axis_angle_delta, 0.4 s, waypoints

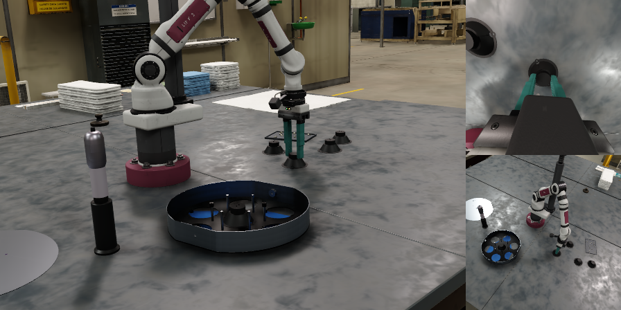R 200 317 35, 1 0 -100, 100 2 1, 30. Camera 1169 -741 435, -73 63 -27, 66 75 -5

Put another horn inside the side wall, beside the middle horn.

position: 0.1 -0.1 1.3; rotation: -0.31 0.32 -0.89 1.1; gripper: 0.0
